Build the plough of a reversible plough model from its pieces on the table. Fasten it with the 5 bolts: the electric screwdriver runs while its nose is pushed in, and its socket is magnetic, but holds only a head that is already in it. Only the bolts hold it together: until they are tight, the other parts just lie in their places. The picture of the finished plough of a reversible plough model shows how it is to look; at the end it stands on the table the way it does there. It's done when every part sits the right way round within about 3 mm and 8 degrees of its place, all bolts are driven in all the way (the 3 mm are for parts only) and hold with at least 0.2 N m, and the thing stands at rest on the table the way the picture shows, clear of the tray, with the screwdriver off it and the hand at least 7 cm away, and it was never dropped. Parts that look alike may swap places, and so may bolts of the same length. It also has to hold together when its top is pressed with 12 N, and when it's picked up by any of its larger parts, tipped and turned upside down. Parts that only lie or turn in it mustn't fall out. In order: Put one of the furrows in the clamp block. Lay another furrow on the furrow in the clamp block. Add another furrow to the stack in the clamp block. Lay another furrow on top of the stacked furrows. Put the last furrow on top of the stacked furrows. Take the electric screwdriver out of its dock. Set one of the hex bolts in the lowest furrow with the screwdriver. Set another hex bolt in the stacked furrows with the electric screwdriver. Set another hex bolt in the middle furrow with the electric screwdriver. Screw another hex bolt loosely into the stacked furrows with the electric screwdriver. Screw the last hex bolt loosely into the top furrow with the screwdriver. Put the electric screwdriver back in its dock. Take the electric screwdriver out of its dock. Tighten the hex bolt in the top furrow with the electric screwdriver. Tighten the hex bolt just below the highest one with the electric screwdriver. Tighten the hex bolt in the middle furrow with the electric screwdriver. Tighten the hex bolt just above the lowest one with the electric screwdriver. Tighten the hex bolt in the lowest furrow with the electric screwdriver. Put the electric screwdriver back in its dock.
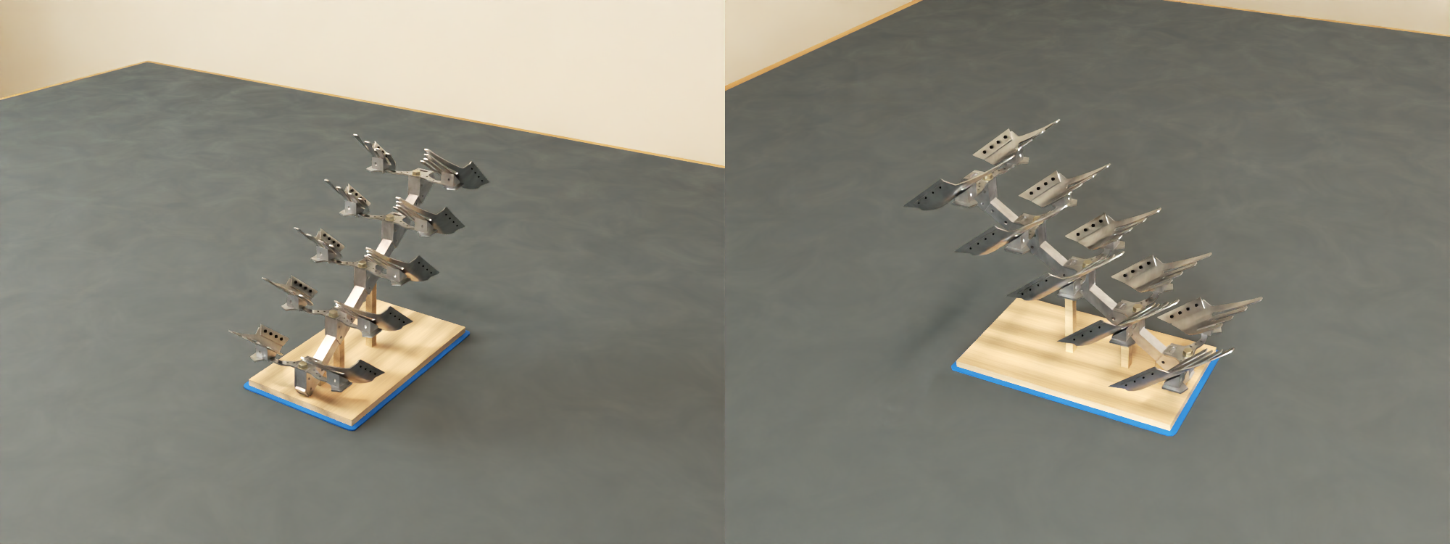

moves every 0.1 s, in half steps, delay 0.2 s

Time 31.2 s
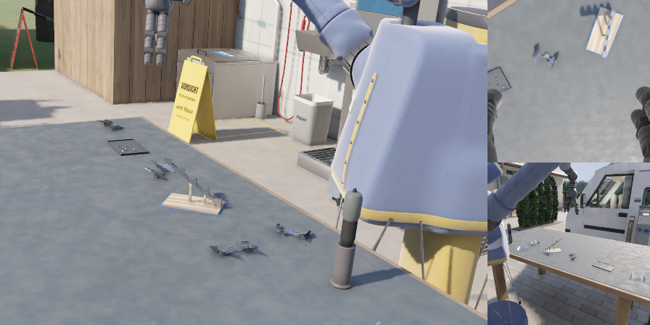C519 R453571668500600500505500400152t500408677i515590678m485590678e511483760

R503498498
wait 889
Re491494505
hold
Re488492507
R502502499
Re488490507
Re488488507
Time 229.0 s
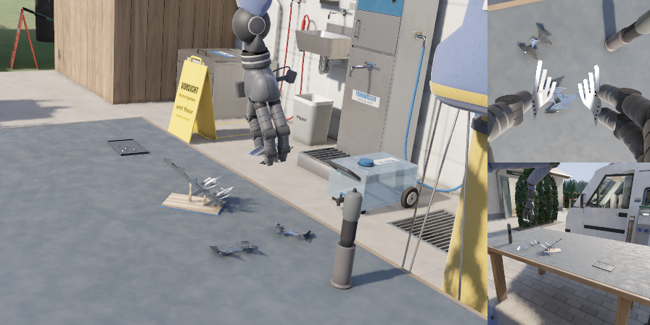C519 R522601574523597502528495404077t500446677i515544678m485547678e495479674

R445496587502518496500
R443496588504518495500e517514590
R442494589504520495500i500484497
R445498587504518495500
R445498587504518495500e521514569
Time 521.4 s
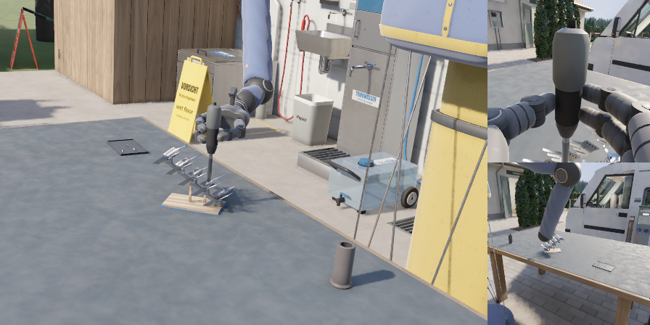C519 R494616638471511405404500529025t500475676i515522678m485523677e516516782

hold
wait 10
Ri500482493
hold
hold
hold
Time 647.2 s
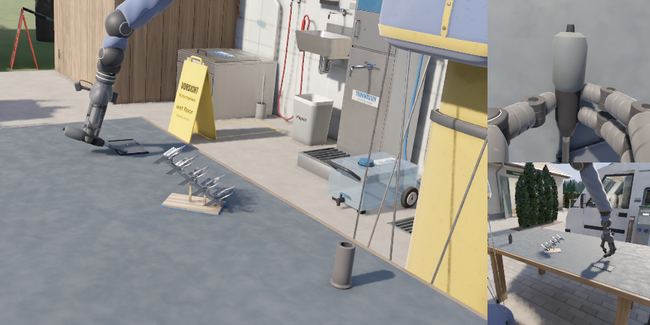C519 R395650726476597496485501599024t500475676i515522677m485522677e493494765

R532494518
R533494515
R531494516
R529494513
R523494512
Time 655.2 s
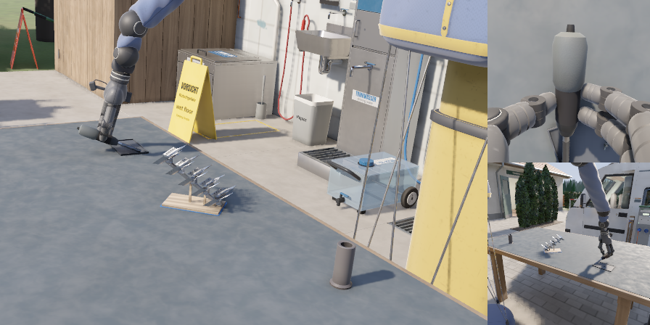C519 R404650732476597496485501599024t500475676i515522678m485522677e498491772

R505494504485494498500
R503494505480492498500
R504496507479492496500
R503496505476490496500
R503494505476490496500
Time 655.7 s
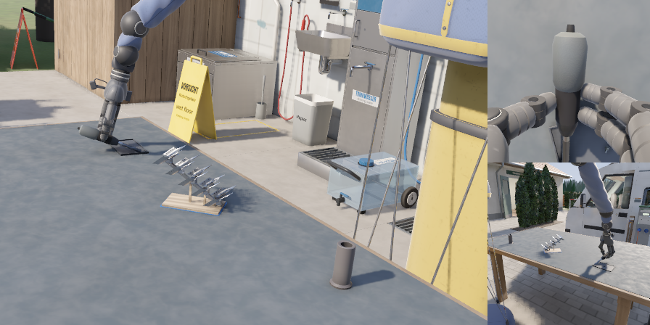C519 R405650732480596481480515597024t500475676i515522678m485522677e500492775

R504494507476492496500
R503494505477492497500
R504494507476492498500
R506494506476492498500
R506494506478492499500
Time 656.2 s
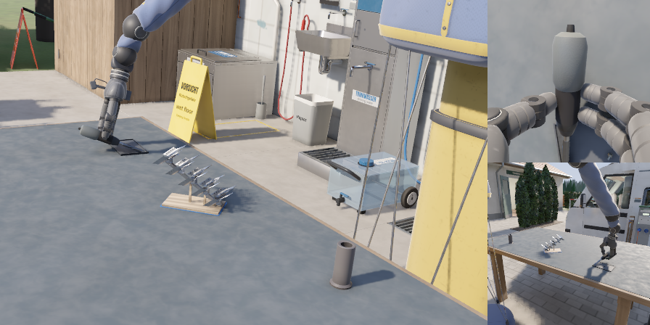C519 R405650733486590459473537589024t500475676i515522678m485522677e502495775

R505496504483494499500
R507498503490496499500
R507498503495498499500t500519493i500483493
R507496503
R505496501
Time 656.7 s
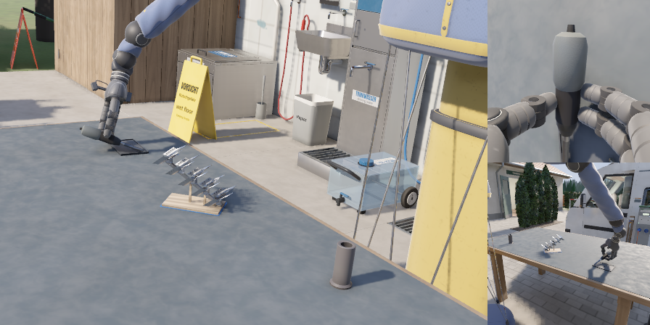C519 R406651734490584447470549582024t500476676i515522678m485522677e502499774

R505494501499500503500
R505494501
R505494501
R504496500
R504496500
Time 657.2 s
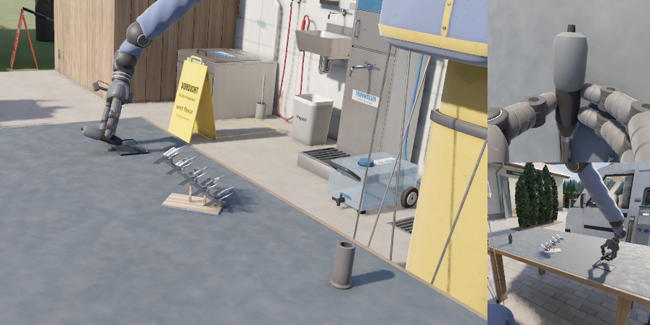C519 R407651735490584446469549582024t500476676i515522678m485522677e503499775

R506496499503502501500
R506494499511504503500
R505492497515506505500
R506492494516506504500
R505492497516506504500
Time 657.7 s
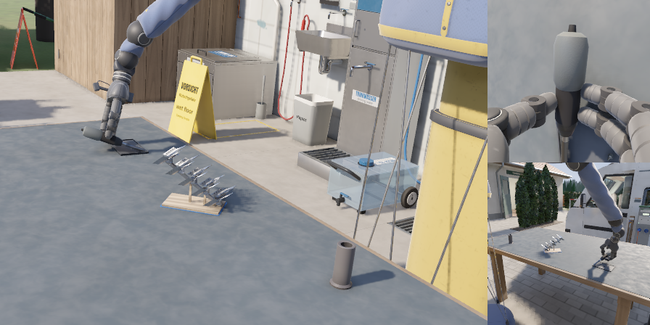C519 R407651734487587452471543586024t500476676i515522678m485521677e503496777

R505492497516506504500
R505494497517506501500
R506494494518506503500
R506494494516506504500
R505492497516508504500
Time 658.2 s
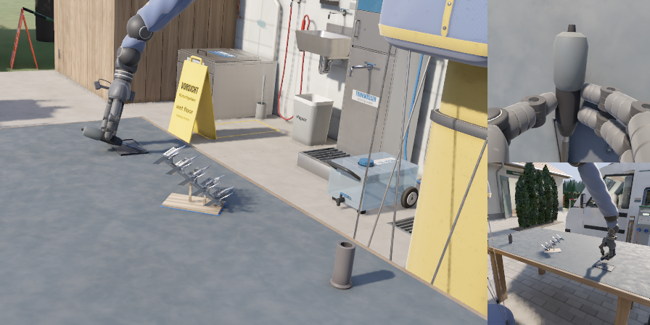C519 R407651734482593469476526593023t500476676i515522678m485522677e503492778

R505492497514506503500
R505494497
hold
R499494498
R496492498
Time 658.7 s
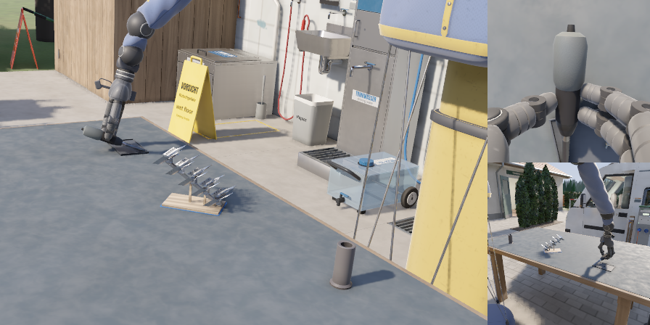C519 R407651734479595477479519596023t500476676i515522677m485522677e503491778

R495488496
R495486496503500501500
R494486494505502501500
R493486492507504500500
R494486494510504501500
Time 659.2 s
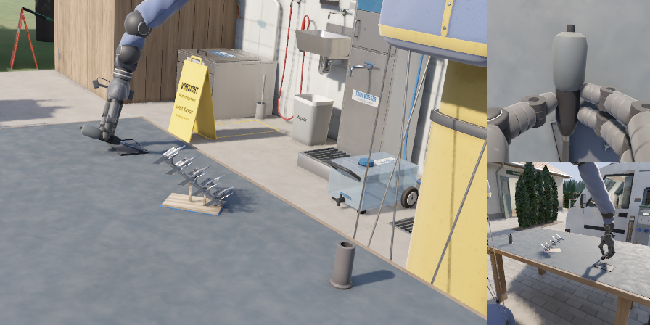C519 R405649733479595479479517596023t500476676i515522677m485522677e502491777

R492488495514504503500e481502476
R491490496514506503500
R490488495514506503500
R491490496513506502500
R492490495510504501500
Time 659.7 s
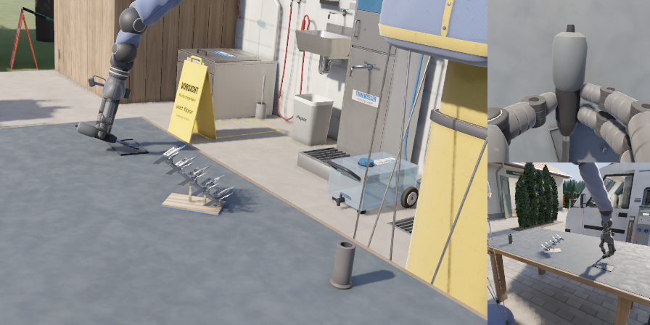C519 R402648732477597491484505598023t500476676i515522677m485521677e499490773

hold
hold
R503494501501500502500
hold
hold
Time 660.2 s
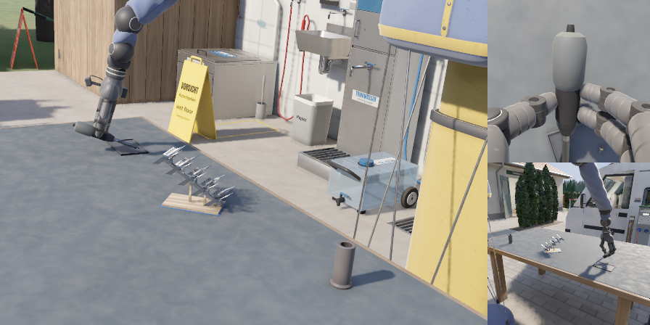C519 R401647732476597496485501599023t500476676i515521677m485521677e498490771

hold
hold
hold
hold
hold
Rm500487495
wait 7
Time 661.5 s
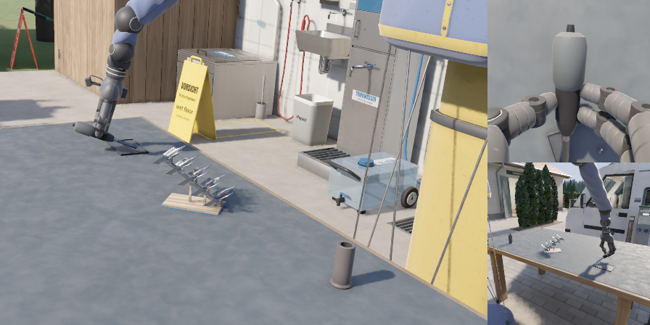C519 R401647732476597496485501599023t500476676i515521677m485521677e498490771

hold
hold
hold
hold
hold
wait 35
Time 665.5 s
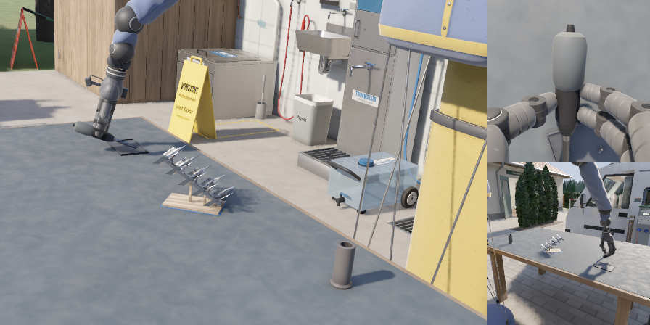C519 R401647732476597496485501599023t500476676i515521677m485521677e498490771

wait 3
R505488497
R508478493
R515474482501502497500
R530484456500502493500
R542496430500504488500
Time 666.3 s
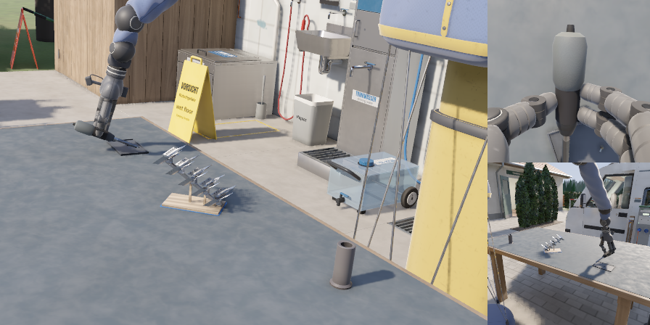C519 R402645730477597496486500599023t500476676i515521677m485521677e498489772

R548502417501506486500
R551502413502506485500
R555502413502504485500e467514450
R558504414502504485500
R558504414502506485500
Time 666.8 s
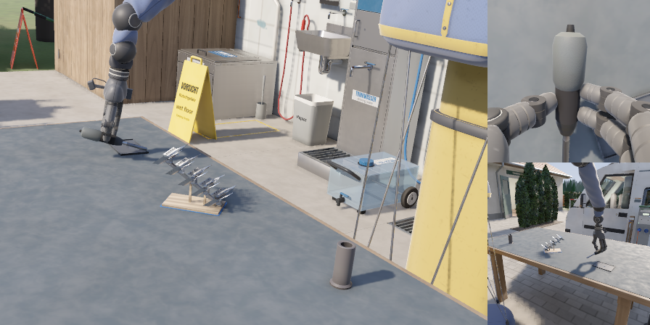C519 R413646711487599498490501599023t500476676i515521677m485521677e493491764

R556504415502506485500
R553504414501506486500
R548510422502504487500
R539524441503504489500t500520493i500483494e477526442
R527532460
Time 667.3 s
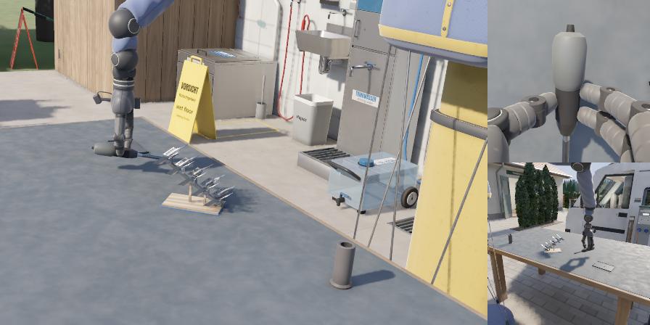C519 R428648688501600499495501600023t500476676i515521677m485521677e486496752

R515532482501500497500
R507522496499500498500m500486495
R503506501
hold
hold
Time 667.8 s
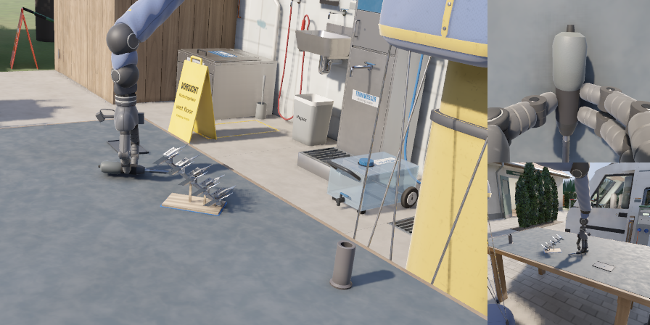C519 R432657681505600500497500600023t500476677i515521677m485521677e484501745

R503494498
hold
hold
hold
hold
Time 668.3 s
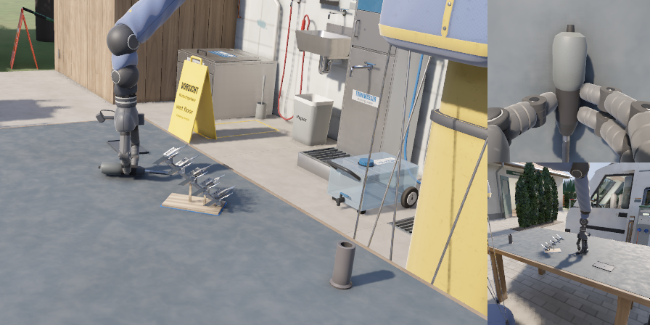C519 R433657681505600500497500600023t500476677i515521677m485521677e484501745

R503494501t500520492
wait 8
Rm500487496
hold
hold
hold
hold
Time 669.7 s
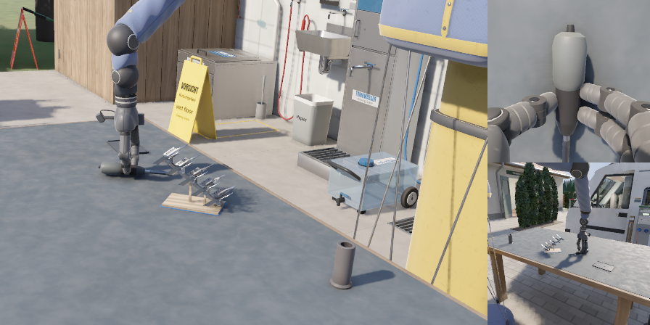C519 R433657681505600500497500600023t500476677i515521677m485521677e484501745

hold
hold
hold
Rm500486495
hold
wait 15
